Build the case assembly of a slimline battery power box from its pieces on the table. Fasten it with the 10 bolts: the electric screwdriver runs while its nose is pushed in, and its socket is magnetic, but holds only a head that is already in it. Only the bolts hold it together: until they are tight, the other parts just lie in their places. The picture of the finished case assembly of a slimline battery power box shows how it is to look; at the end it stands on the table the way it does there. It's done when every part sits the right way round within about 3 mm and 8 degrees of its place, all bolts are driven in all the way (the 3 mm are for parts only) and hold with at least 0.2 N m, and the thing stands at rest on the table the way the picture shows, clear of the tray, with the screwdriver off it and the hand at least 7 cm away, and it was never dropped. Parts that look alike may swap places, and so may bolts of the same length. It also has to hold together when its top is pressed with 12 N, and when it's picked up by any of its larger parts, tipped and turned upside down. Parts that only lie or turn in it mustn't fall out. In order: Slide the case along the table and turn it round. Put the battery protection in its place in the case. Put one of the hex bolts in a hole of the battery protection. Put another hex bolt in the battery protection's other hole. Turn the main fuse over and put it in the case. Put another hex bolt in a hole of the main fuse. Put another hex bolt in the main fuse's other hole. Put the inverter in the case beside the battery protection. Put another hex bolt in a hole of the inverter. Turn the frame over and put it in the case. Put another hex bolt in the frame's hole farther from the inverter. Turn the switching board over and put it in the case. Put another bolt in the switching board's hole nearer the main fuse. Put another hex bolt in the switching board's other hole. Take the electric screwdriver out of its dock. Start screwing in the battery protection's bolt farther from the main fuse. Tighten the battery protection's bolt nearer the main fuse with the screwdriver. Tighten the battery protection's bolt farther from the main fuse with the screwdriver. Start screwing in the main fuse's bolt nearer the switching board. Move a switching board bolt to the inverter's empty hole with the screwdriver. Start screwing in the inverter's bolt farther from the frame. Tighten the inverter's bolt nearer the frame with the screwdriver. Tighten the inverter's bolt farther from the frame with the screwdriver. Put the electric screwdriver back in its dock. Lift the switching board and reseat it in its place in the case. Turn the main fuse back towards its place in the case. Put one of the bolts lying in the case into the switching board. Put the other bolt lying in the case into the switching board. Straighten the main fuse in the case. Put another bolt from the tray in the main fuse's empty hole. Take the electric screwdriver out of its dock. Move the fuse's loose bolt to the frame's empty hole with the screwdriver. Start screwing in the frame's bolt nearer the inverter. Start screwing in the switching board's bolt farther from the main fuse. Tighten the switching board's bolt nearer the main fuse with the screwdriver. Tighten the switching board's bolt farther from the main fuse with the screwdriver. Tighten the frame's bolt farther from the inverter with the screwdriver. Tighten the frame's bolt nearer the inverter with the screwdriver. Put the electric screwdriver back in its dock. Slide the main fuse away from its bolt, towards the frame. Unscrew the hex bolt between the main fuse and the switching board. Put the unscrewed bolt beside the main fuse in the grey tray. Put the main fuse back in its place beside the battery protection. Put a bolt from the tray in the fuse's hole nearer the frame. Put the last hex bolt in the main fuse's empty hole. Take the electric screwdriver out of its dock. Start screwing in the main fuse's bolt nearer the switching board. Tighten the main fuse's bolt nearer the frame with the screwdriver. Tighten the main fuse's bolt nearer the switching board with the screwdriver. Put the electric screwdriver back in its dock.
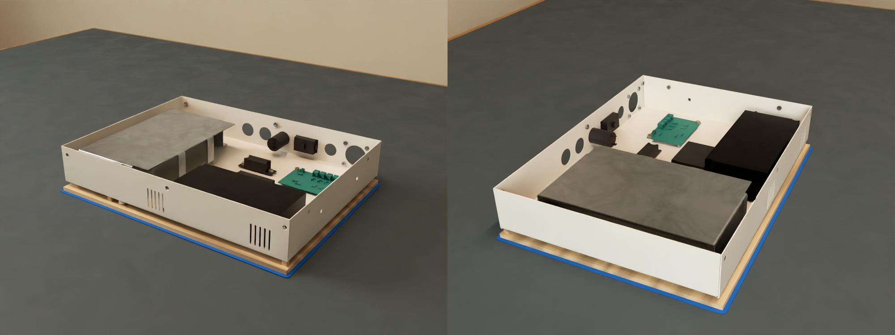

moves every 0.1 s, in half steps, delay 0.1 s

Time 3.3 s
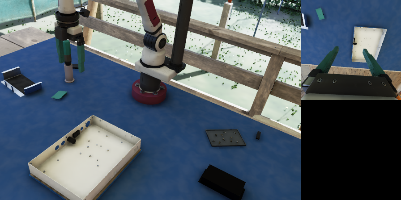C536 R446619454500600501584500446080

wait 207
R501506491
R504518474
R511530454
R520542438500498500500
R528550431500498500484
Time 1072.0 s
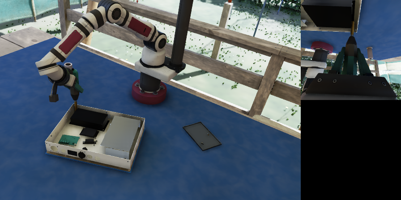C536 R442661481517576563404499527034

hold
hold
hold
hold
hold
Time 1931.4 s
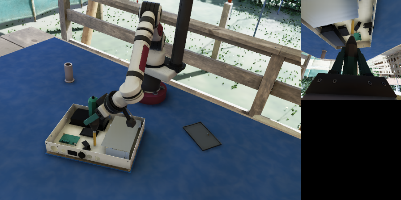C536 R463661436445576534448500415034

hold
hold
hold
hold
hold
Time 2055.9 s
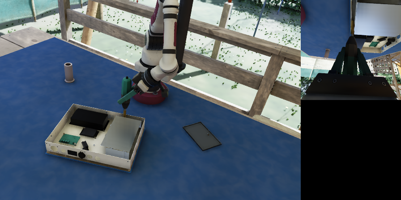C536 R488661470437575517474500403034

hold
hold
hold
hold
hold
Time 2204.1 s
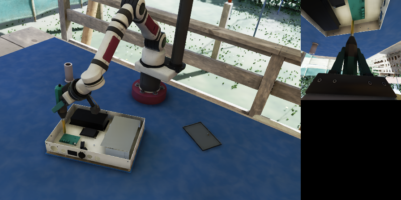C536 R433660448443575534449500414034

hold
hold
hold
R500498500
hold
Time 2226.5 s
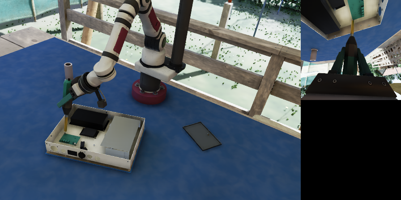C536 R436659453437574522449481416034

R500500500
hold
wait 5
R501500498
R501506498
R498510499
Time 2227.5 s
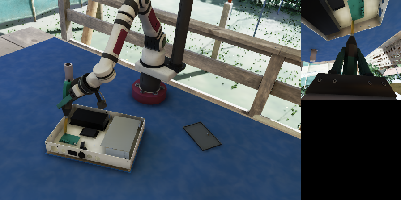C536 R436660453437574522449481416034

R498508499
R500506500498500499500
R502502501
R502500501
R498498496504498495500
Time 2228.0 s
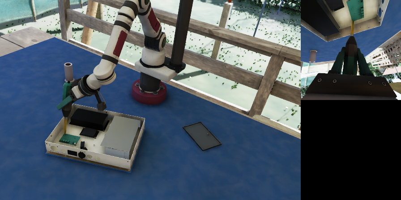C536 R435661453436574522449480416034

R494498491510498493500
R492500487514500491500
R492500484514500491500
R492500484516500492500
R492502484515498493500
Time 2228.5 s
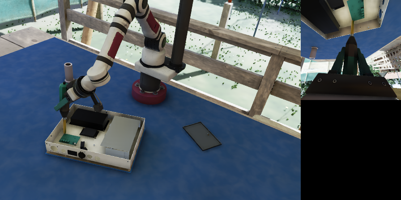C536 R434660450441575529448491415034

R495504489509498494500
hold
R502502501501500498500
hold
hold
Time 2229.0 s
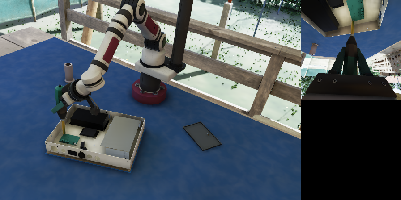C536 R433660448443575534448499414034

hold
hold
hold
hold
hold
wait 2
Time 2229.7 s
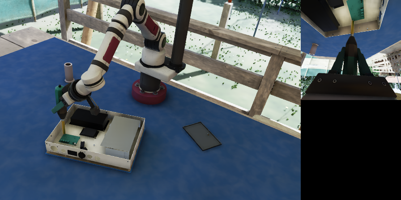C536 R433660448443575534448499414034

hold
hold
hold
hold
hold
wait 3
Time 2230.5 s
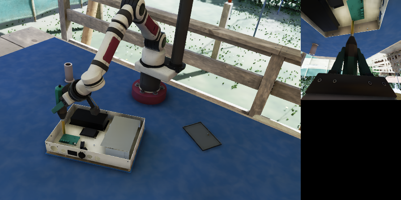C536 R433660448443575534448499414034

hold
hold
hold
hold
hold
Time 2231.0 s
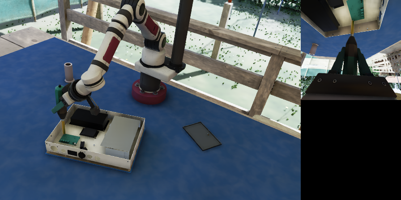C536 R433660448443575534448499414034

hold
hold
hold
hold
hold
hold
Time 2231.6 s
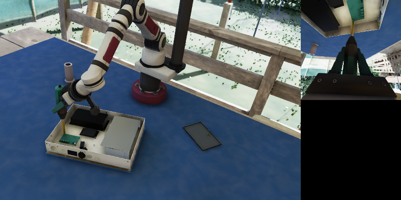C536 R433660448443575534448499414034

hold
hold
hold
hold
hold
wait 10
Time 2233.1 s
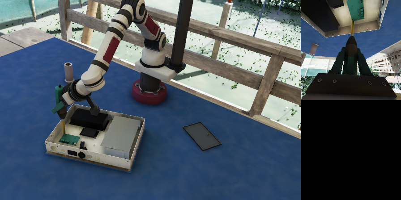C536 R433660448443575534448499414034

hold
hold
hold
hold
hold
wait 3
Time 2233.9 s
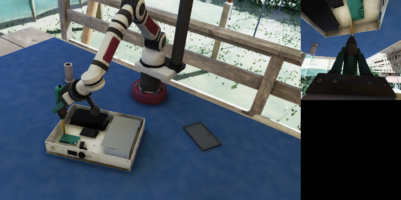C536 R433660448443575534448499414034

hold
hold
hold
hold
hold
hold
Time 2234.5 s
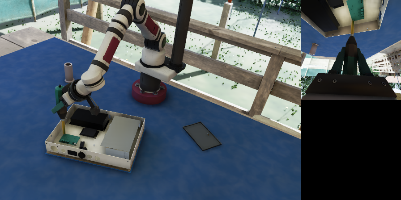C536 R433660448443575534448499414034

hold
hold
hold
hold
hold
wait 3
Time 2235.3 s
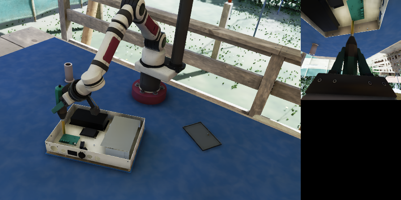C536 R433660448443575534448499414034

hold
hold
hold
hold
hold
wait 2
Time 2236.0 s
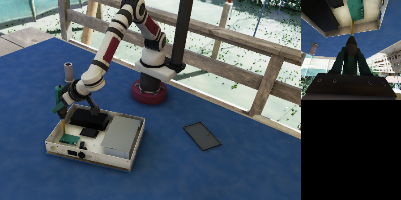C536 R433660448443575534448499414034

hold
hold
hold
hold
hold
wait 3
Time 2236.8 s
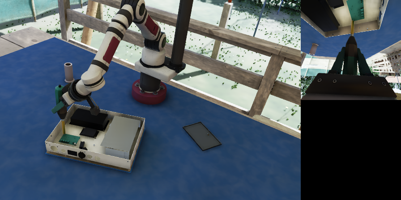C536 R433660448443575534448499414034

hold
hold
hold
hold
hold
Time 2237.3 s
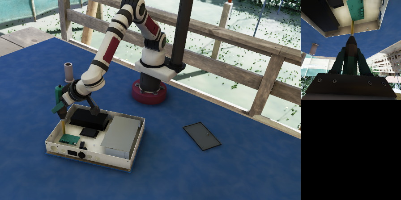C536 R433660448443575534448499414034

hold
hold
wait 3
R502500501
hold
R502500501
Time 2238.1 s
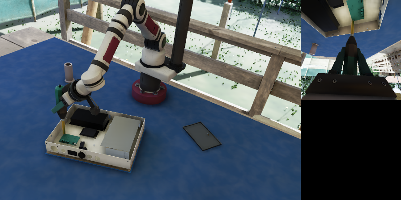C536 R433660448443575534448499414034

hold
hold
hold
hold
hold
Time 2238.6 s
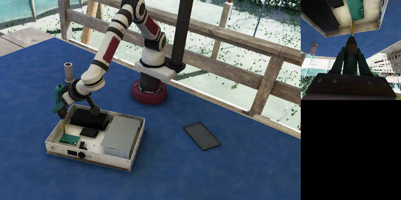C536 R433660448443575534448499414034

hold
hold
hold
R503500500
hold
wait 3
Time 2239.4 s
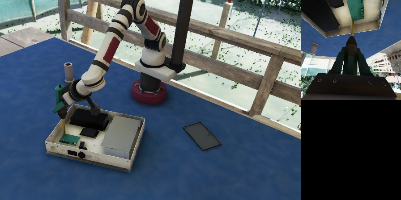C536 R433660448443575534448499414034

hold
hold
hold
hold
hold
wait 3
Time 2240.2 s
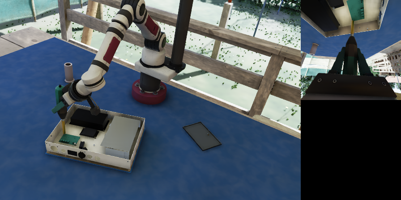C536 R433660448443575534448499414034

hold
hold
hold
hold
hold
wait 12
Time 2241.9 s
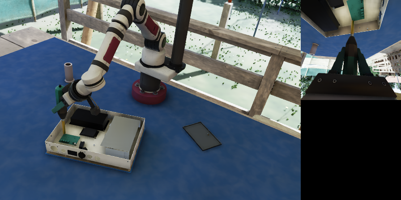C536 R433660448443575534448499414034

hold
hold
hold
hold
hold
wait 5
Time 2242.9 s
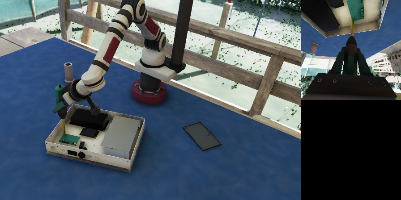C536 R433660448443575534448499414034

hold
hold
hold
hold
hold
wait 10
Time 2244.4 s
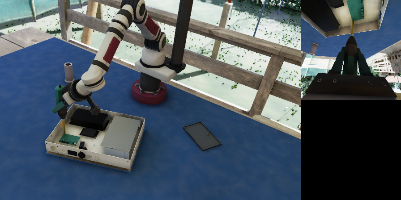C536 R433660448443575534448499414034

hold
hold
hold
hold
hold
hold
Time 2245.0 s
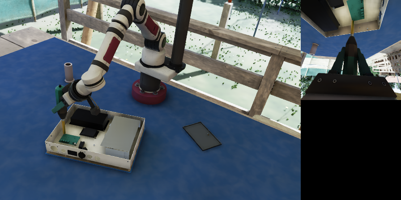C536 R433660448443575534448499414034

hold
hold
hold
hold
hold
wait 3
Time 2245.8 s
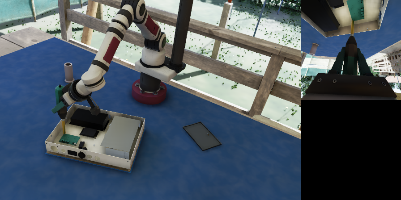C536 R433660448443575534448499414034

hold
hold
hold
hold
hold
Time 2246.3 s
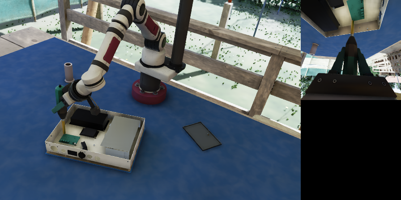C536 R433660448443575534448499414034

hold
hold
hold
hold
hold
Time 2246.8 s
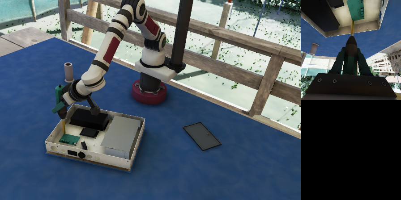C536 R433660448443575534448499414034

hold
hold
hold
hold
hold
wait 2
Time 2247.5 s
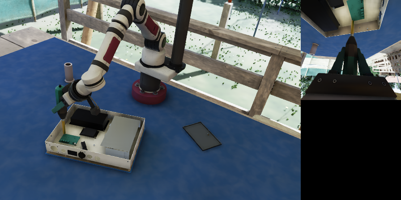C536 R433660448443575534448499414034

hold
hold
hold
hold
hold
hold
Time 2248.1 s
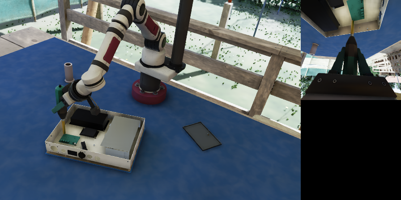C536 R433660448443575534448499414034

hold
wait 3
R500500500
R500498500
R500496500
hold
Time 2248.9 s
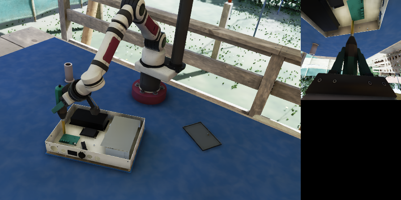C536 R433660448443575534448499414034

hold
R500496500
hold
hold
hold
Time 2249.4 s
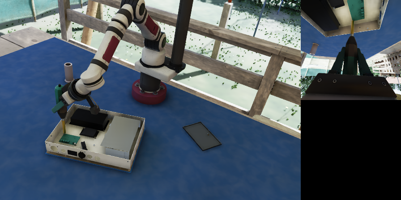C536 R433660448443575534448500414034

hold
hold
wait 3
R502498501
hold
hold
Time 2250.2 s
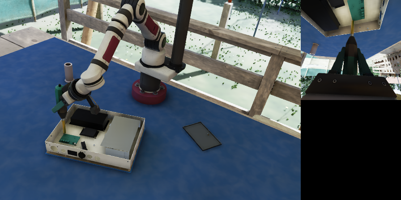C536 R433660448443575534448500414034

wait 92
R500496500
R500492500
R500492500
hold
hold
R501498498
hold
hold
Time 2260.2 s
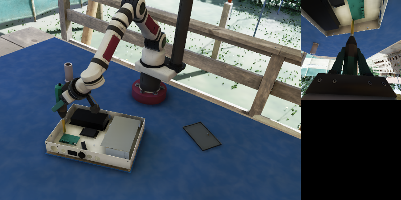C536 R433659448443575534448500415034

R500498500
hold
R500492500
R500482500
R503476500
R503478500
R500482500
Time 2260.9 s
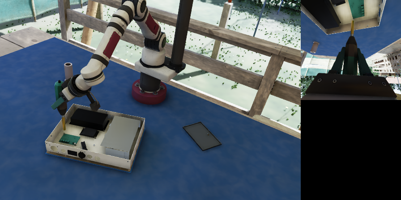C536 R433655448443575534448500414034

hold
hold
hold
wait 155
R496504495
R489514487
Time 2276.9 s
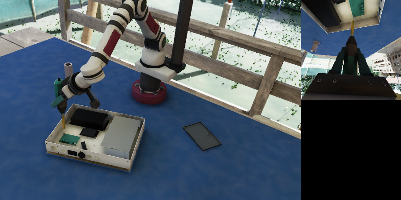C536 R433654448443575534448500414034

R488520486
R493524493
R498520496
R500514497
R501508498
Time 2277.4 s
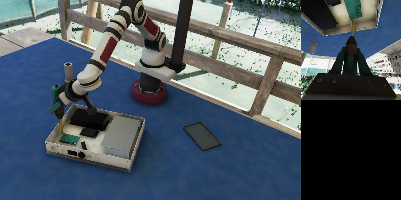C536 R431659446443575534448500415034

hold
hold
R500498500
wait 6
R502500501
hold
R502498501
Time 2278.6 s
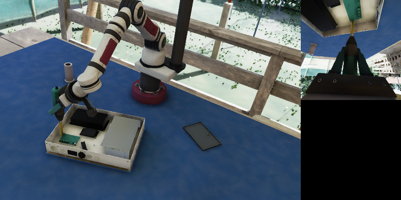C536 R431661446443575534448500415034

R503498502
hold
hold
hold
hold
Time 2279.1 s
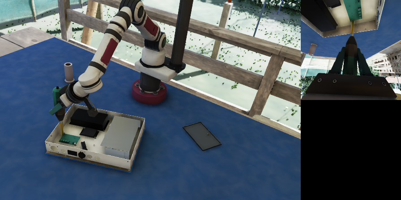C536 R431661446443575534448499414034

hold
hold
hold
hold
hold
R502498501
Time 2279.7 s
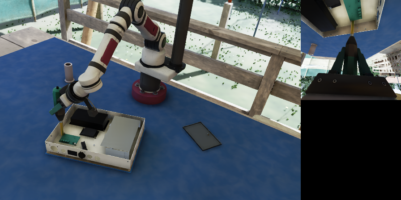C536 R431661446443575534448499414034

hold
hold
hold
hold
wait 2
R502498501
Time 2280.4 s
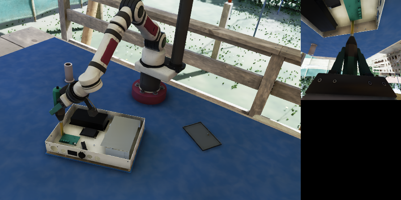C536 R431661446443575534448499414034

hold
hold
R503498502
hold
hold
hold
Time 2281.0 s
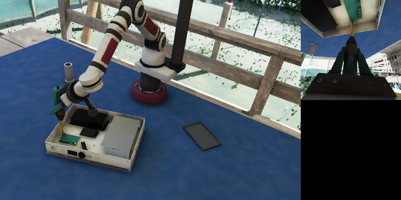C536 R431661447443575533448498414034

hold
hold
hold
hold
hold
hold
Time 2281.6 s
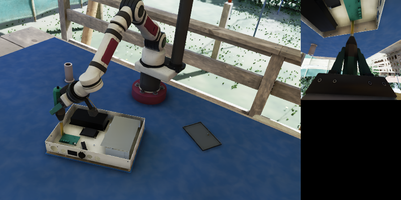C536 R431661447443575533448498414034

R503498502
hold
R505498504
hold
R500498500
hold
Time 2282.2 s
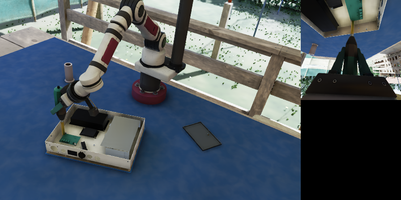C536 R432661447444575534448500415034

hold
hold
hold
hold
R498498499
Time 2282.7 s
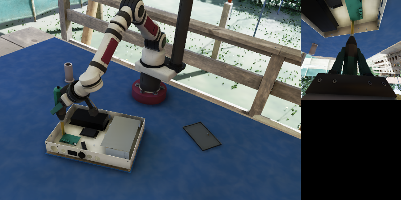C536 R432661447443575534448500414034

R498498496
R500494497
R500488500
R500488500
hold
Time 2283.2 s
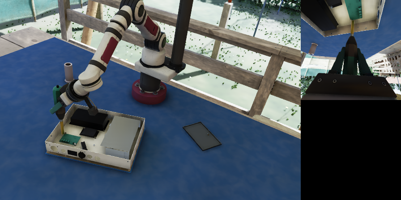C536 R431660447443575534448500414034

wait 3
R500498500
hold
hold
R502492501
R503480502
R505472504
R506476505
